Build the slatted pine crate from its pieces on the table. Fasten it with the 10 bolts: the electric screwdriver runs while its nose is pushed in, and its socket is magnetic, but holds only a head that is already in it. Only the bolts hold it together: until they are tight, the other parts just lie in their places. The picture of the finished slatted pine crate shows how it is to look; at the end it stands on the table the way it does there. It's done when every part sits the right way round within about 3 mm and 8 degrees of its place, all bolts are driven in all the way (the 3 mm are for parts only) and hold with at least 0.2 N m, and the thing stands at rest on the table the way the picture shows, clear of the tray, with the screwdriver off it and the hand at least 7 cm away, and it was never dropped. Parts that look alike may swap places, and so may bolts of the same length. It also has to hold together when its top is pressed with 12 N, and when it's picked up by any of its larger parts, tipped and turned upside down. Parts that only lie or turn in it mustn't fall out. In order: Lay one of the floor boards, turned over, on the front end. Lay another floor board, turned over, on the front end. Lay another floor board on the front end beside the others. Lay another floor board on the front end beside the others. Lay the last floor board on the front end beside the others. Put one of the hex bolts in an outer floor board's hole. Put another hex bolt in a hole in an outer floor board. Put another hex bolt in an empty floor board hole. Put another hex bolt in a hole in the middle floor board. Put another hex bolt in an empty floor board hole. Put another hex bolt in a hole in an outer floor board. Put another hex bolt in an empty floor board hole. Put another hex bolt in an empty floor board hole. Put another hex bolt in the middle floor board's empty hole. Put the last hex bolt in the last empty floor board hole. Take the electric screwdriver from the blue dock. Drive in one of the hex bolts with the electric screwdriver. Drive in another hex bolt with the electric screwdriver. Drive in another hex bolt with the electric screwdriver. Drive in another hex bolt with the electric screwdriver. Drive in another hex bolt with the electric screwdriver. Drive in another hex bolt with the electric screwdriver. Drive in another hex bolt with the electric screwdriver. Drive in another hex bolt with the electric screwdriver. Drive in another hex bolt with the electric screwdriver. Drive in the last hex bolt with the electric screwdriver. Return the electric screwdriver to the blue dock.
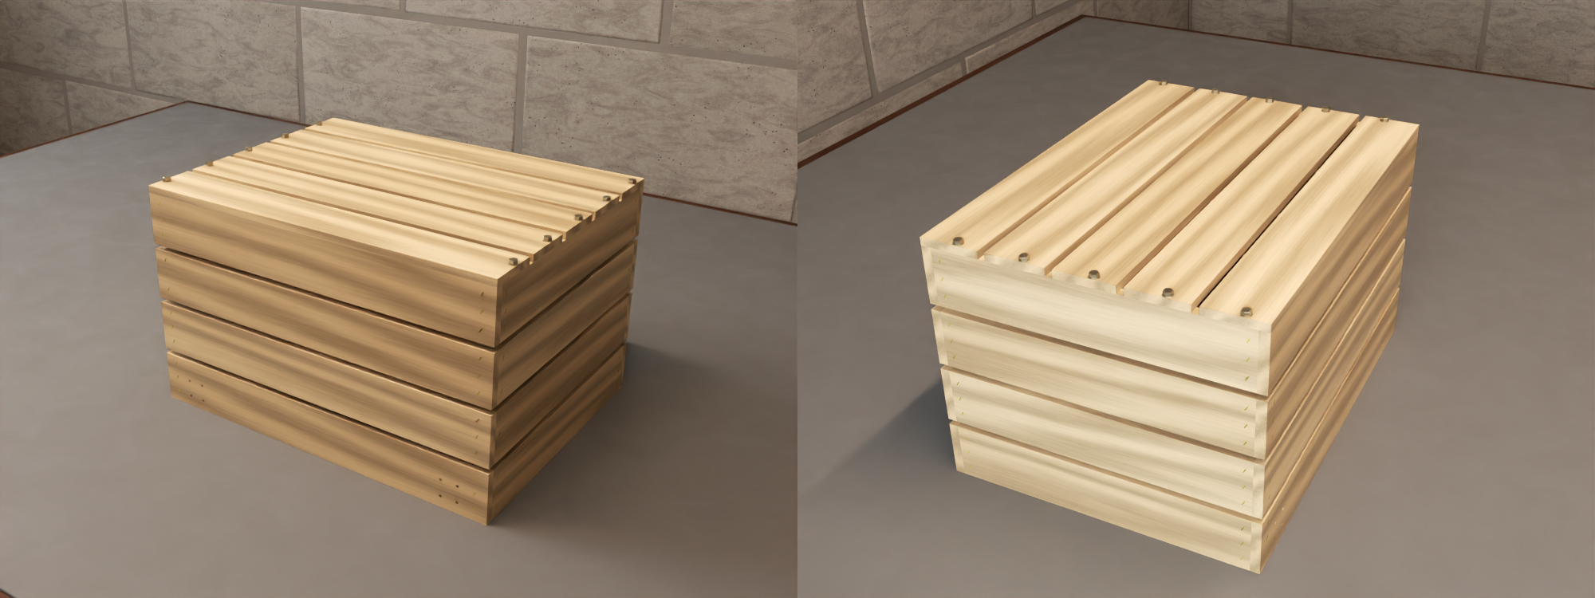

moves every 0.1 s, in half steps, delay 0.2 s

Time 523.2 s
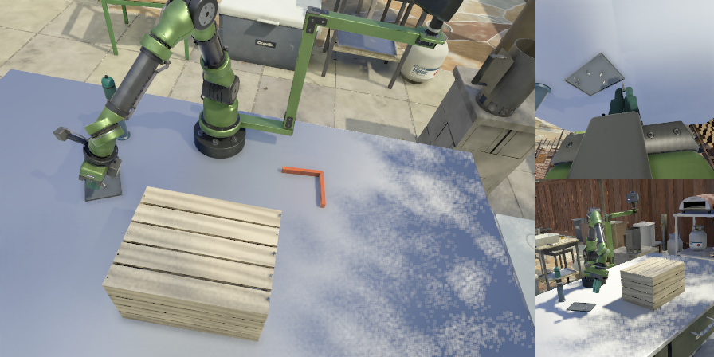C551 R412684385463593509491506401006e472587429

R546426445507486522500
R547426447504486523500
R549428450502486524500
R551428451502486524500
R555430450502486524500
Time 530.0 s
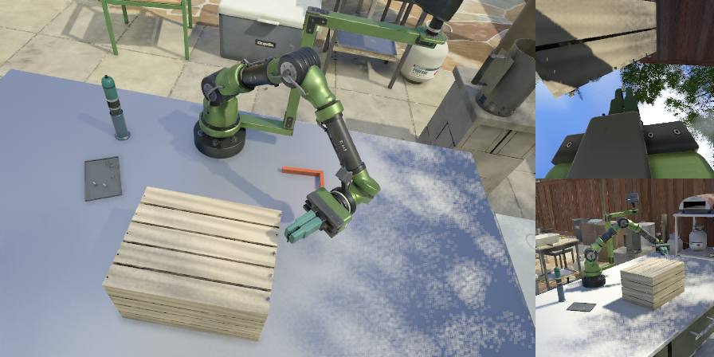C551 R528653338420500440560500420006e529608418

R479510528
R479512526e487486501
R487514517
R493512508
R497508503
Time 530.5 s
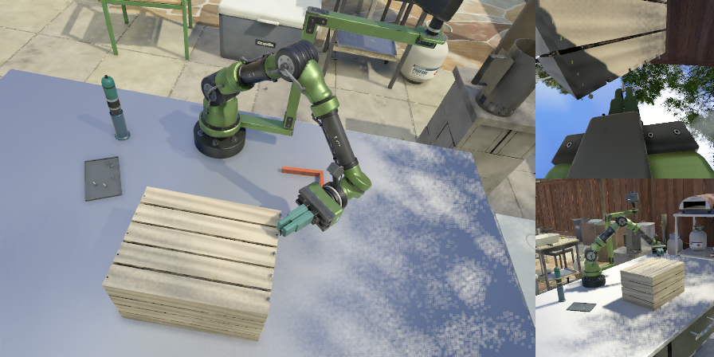C551 R524656343420500440560500420006e527605419

R500506500
hold
R500502500
R497502501
hold
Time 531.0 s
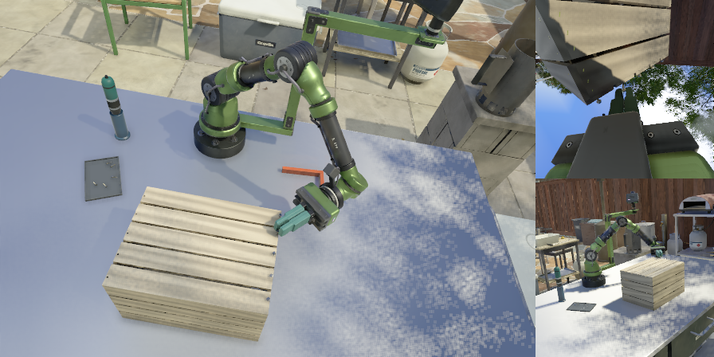C551 R523658344420500440560500420006e527606419

R499502497
R501500496
R504500500
R504500501
R500502504
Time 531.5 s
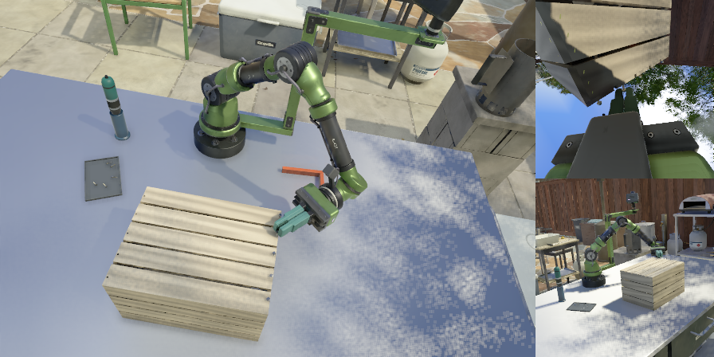C551 R523658344420500440560500420006e527606418

R499500502
R499500497
R500500496500500500500
R503502499
hold
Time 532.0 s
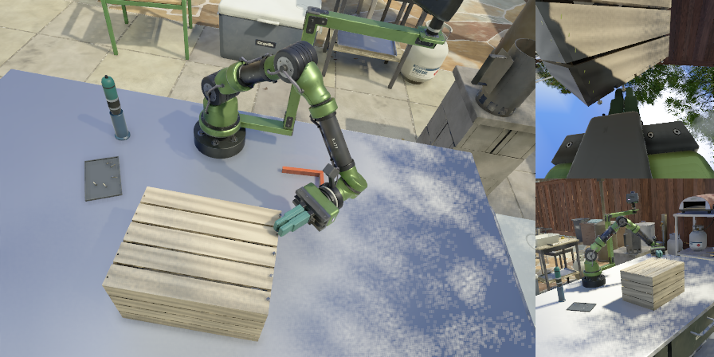C551 R523658344420500440560500420006e527606419

R502502501
R500502500
R500502500
hold
hold
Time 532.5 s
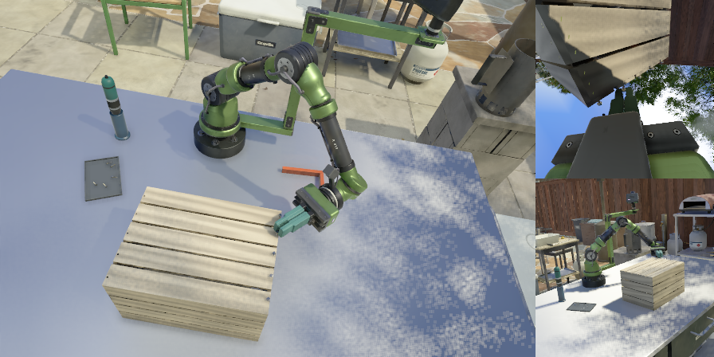C551 R523659344420500440560500420006e527606418

hold
hold
hold
hold
hold
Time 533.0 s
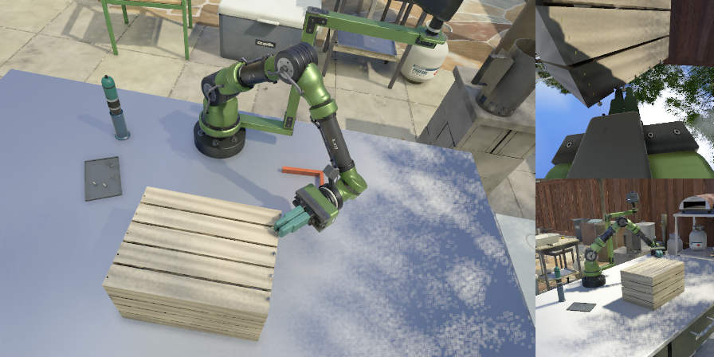C551 R523659344420500440560500420006e527606418

hold
hold
hold
R500500500500500500515
R500500500500500500505
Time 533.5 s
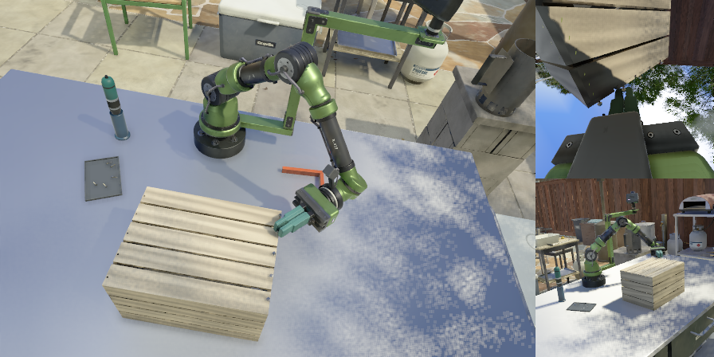C551 R523659344420500440560500420006e527606418

hold
hold
hold
hold
hold
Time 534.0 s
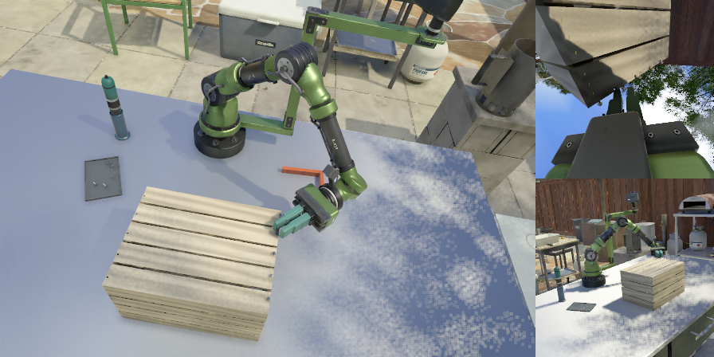C551 R523659344420500440560500420011e527606418

hold
hold
hold
hold
hold
hold
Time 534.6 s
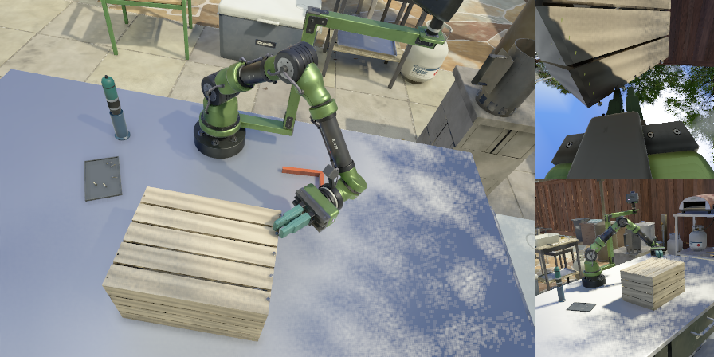C551 R523659344420500440560500420011e527606418

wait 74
R500496500
R498490499
R492482499497502497500
R484476498495504492500
R471470498489508483500
R459466495486512475500
R444464496480516469500
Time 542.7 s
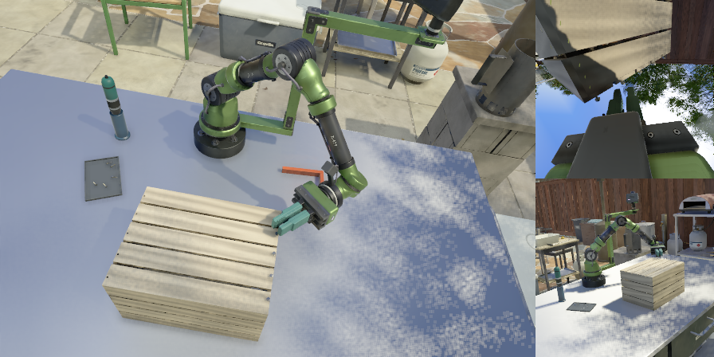C551 R521655344419501441559497419011e525604419

R430468497475520463500
R423472499472522460500
R418476501470526461500
R418484503470528461500
R416490507470530461500
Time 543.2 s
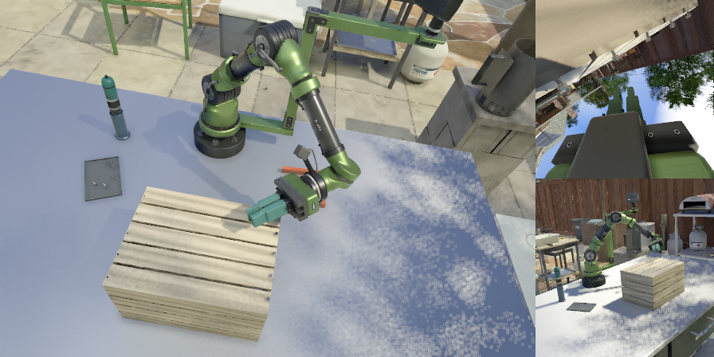C551 R505647343413516453540465415011e513596421

R417494512467532462500e445478509
R418496514466534466500
R416498518466536466500
R418500520465536468500
R418500525464538470500
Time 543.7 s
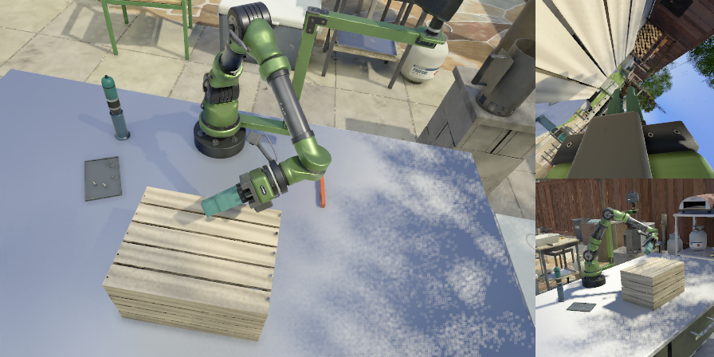C551 R483644345411535470498433426011e499589423

R419500527464540470500
R422500533466542470500
R423500535466544472500
R424498538465544474500
R427500541464546476500
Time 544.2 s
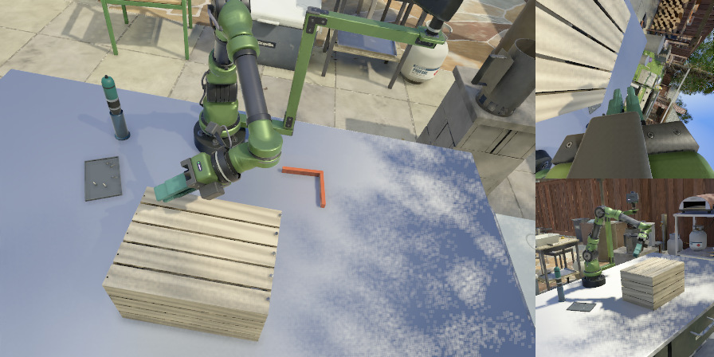C551 R461644352417554487455421459011e489585430

R428500544466548477500
R429500546468550477500
R431498549467550479500
R433498554467552481500
R436500557468554482500
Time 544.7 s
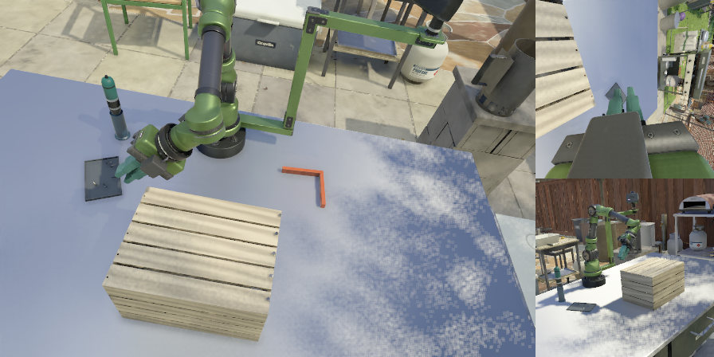C551 R441644363429570501431429511011e484582438

R438500558470554482500
R442504557470556482500
R449510558470556482500
R456522554472558483500
R462536550474560484500
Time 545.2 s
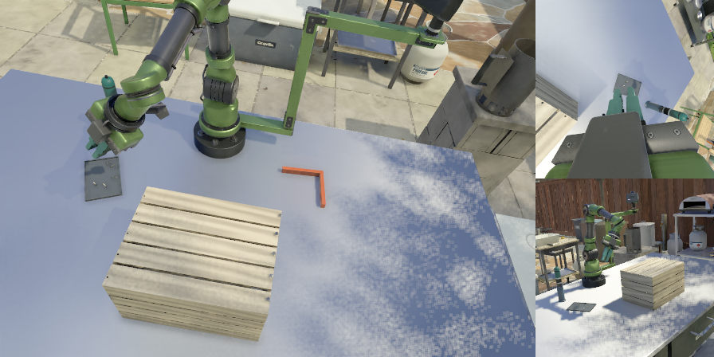C551 R424644378445583511439452563011e480581444

R467552543475560486500
R474564535475560486500
R480572531477560487500
R483576528478562485500
R485580529480562486500
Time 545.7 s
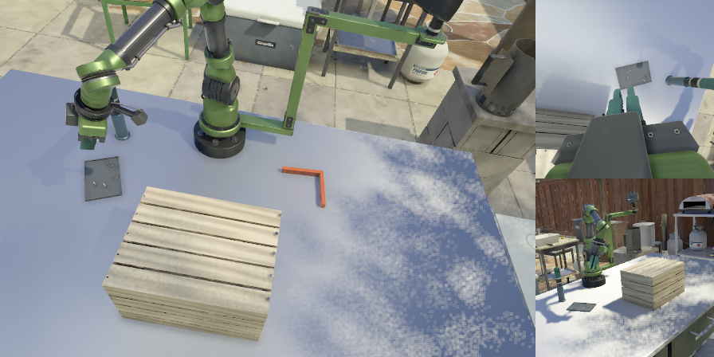C551 R414655391465593513480479596011e477581445

R485578529480562486500
R488578527481562487500
R488578526481562487500
R489576524485556488500
R490572520489546489500
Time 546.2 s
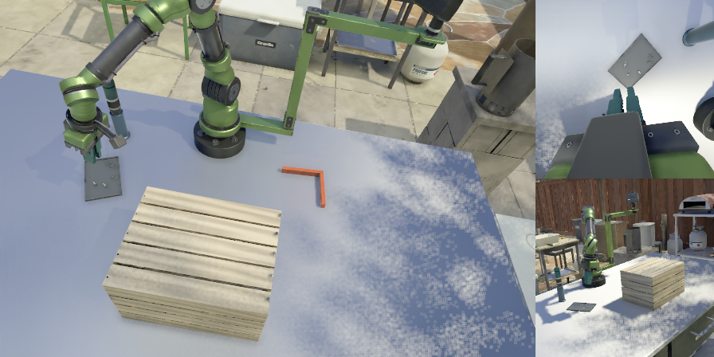C551 R409676399485598510536496593011e470584438

R492560516490534492500
R494550511493524495500
R496536505497512497500
R499524504499504497500
hold
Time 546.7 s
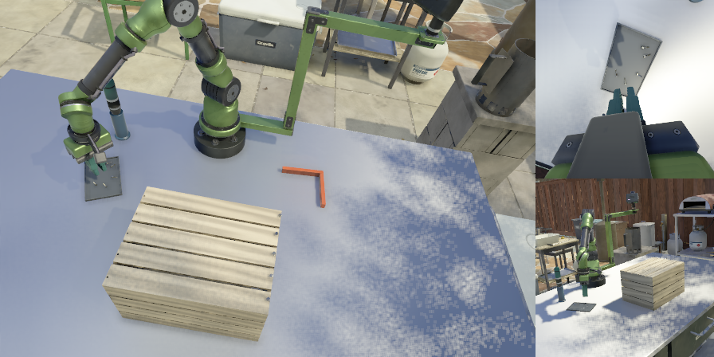C551 R407694404496600503569500572011e462588432

hold
R501500498
hold
hold
hold
hold
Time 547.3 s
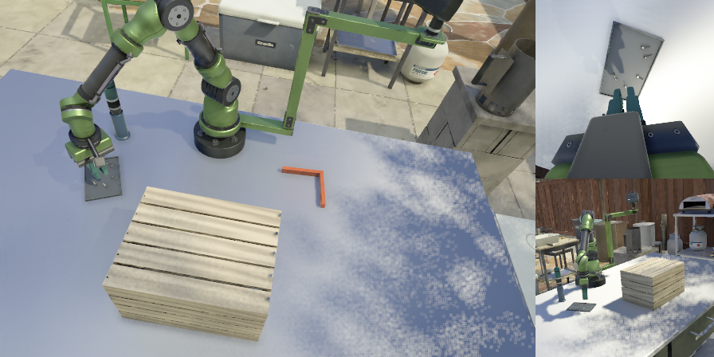C551 R407697404497600503570500571011e460589431

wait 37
R500502500
R503508497
R509518493500498500500
R515530489500496500500
R516538485500494500500
R513536488
R509530493499498502500
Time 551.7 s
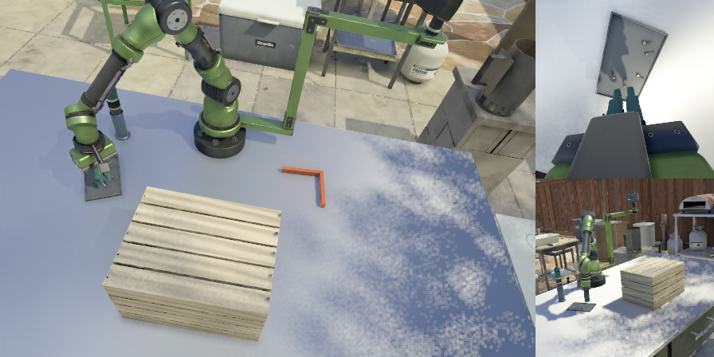C551 R409702402497600503569500573011e459590429

R503522497499498502500
R500516500e487506500
R497512501
R500510500
R500508500
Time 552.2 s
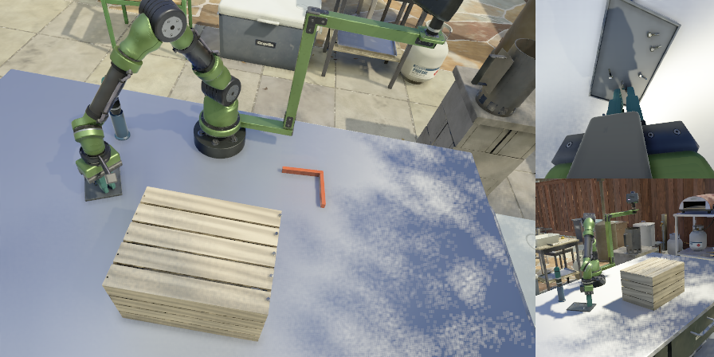C551 R410709401496600503567500574011e457593425

hold
R498502499
hold
hold
R500502500
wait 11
R500502500500500500489
hold
hold
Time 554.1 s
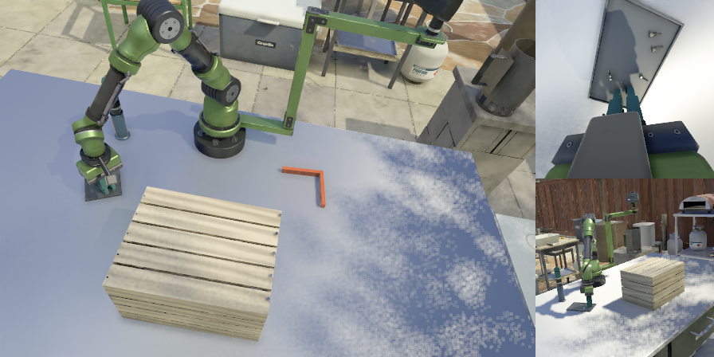C551 R410710401497600503567500574011e456593425

hold
hold
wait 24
R500496500
R500490500
R500478494498500499500
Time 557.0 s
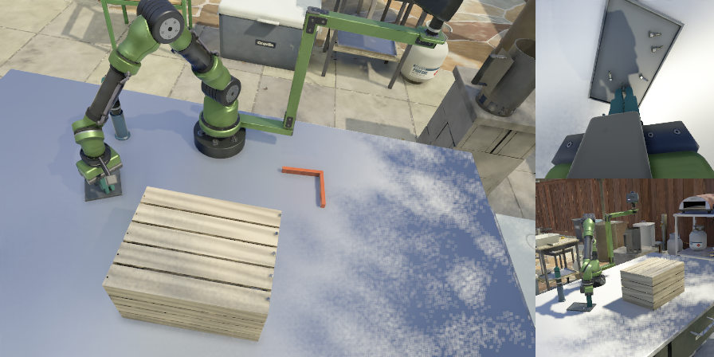C551 R410710401497600503567500574006e456593425

R501468485494500500500
R502456471487502500500
R505446457480502497500
R510442440472504494500
R510440427469504493500
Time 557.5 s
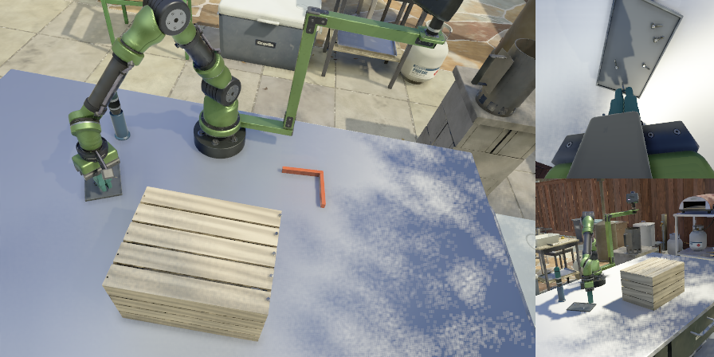C551 R411702396497600496568505573006e458591429

R512440421465504491500
R516442418462504488500
R521442416461504485500
R526442414462502482500
R532444416463502480500
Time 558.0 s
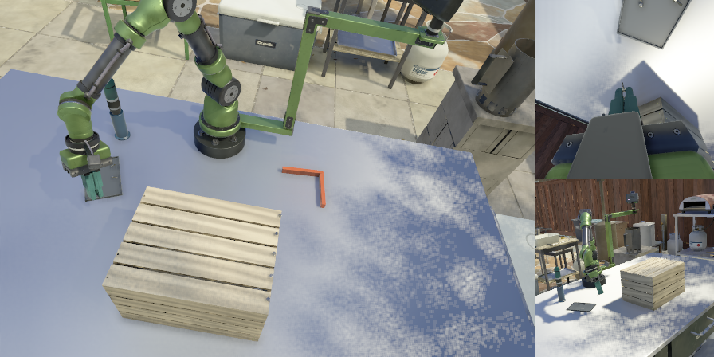C551 R414686376505594465572521566006e461587436

R535446417466502477500
R539448419467500475500
R542446422467500473500
R546446423469498469500
R549446426471496468500
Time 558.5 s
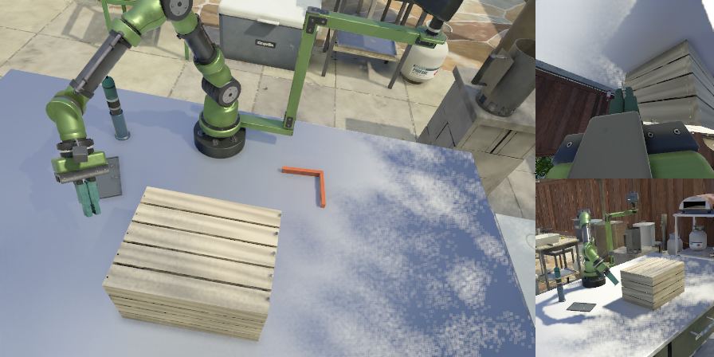C551 R424671354522575438578525558006e459587436

R553448428472496466500
R554448429473496464500
R556450431476494461500
R556454436478492462500
R551468444482492468500
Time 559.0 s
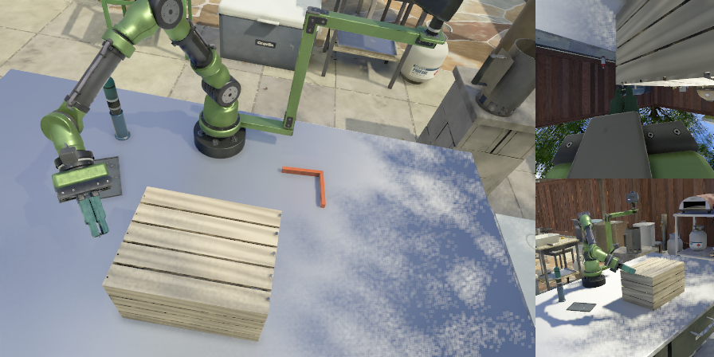C551 R437657334544546423582514555006e454591432

R542484456486492474500e472528477
R531496469491494479500
R520506480492498486500
R513512488496498492500
R506514496
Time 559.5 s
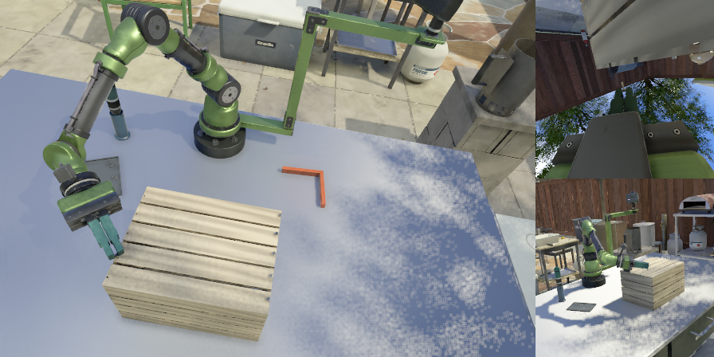C551 R449651321558523422580501560006e447598426

R500510500500500500500
hold
hold
R500500500
hold
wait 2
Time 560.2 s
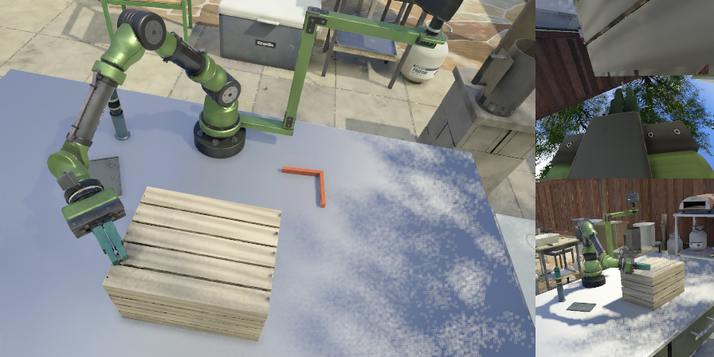C551 R450654320559521422580500560006e446600424

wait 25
R496502499
R491504495
R483506487
R475510480
R474512479
R480512486
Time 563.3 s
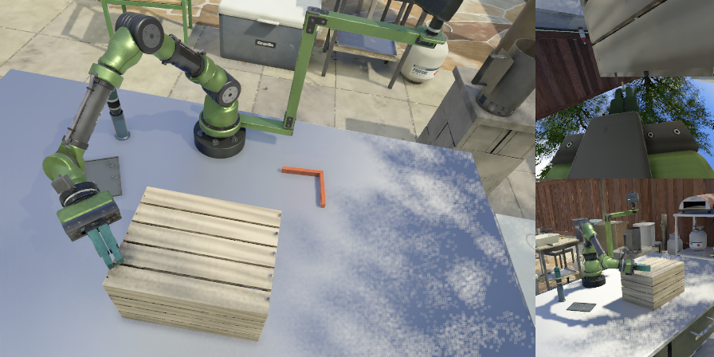C551 R447655318559521422580500560006e445601423

R488510491
R495508496
R501506498
R500506500
R500504500
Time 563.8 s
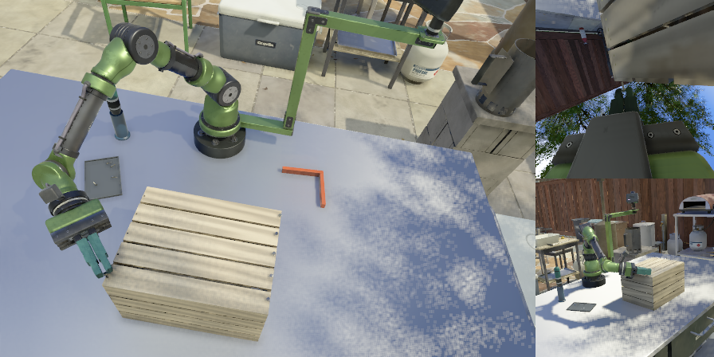C551 R443657316559521422580500560006e442606420

R498502499
hold
R501502498
R503502499
R501502503
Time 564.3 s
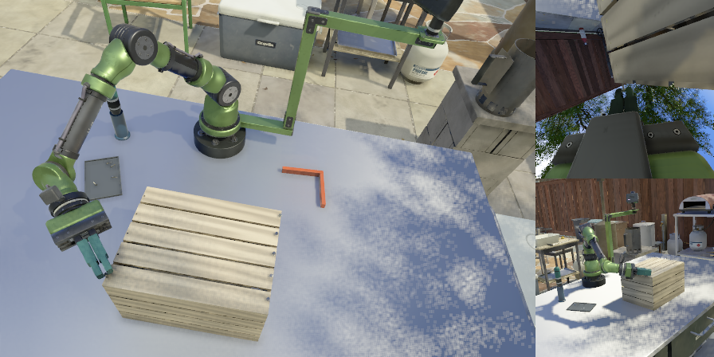C551 R444658316559521422580500560006e441606419

hold
R498500499
R497500497
R501500496
R503500499
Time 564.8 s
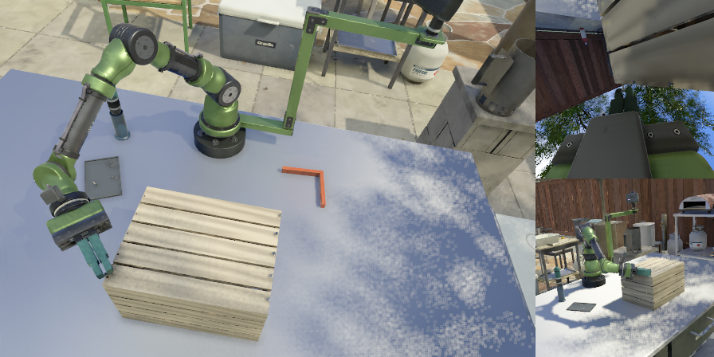C551 R443658316559521422580500560006e441606420

R502500501
R501500503
R499502502
R498502499
hold
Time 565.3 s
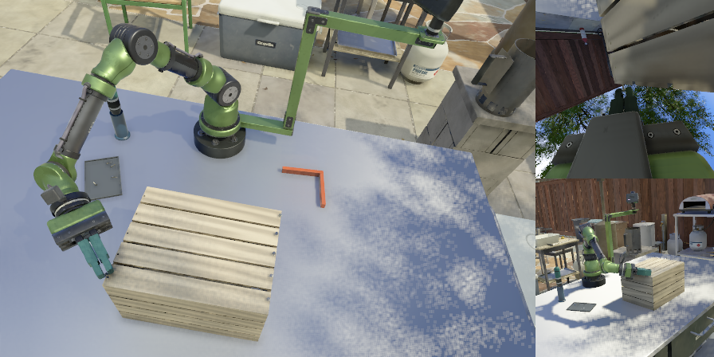C551 R444658316558521422580500560006e441606420

R500502500
hold
hold
hold
hold
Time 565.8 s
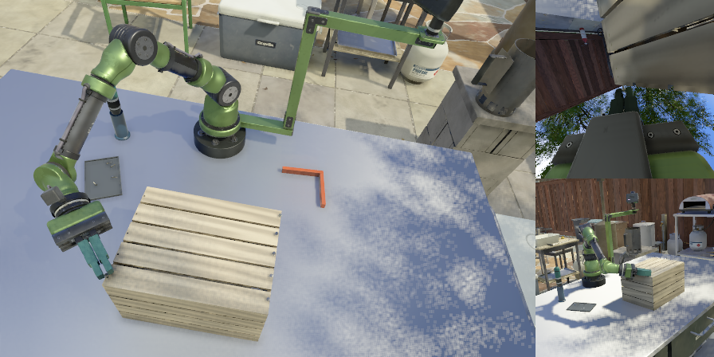C551 R444659316558521422580500560006e441606419

hold
hold
hold
hold
hold
hold
